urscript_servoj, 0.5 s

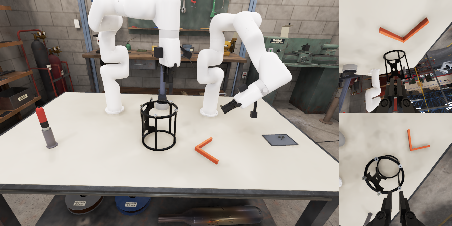R joints 30 9 16 85 -3 86 107, 429 38 355, 0 0 -100, 87 50 0, 13. L joints -26 -6 0 135 45 83 31, 414 319 209, -1 -78 -62, 97 -15 18, 4. Camera 1145 40 559, -89 1 -46, 0 100 3
servoj([0.5295, 0.1598, 0.2849, 1.4903, -0.0439, 1.4940, 1.8630]) # right
rq_move(217) # right
servoj([-0.4489, -0.0965, -0.0086, 2.3617, 0.7864, 1.4432, 0.5377]) # left
rq_move(244) # left

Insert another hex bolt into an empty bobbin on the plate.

servoj([-0.3445, -0.1141, 0.0651, 2.4304, 1.1150, 1.5163, 0.6803]) # left
rq_move(255) # left
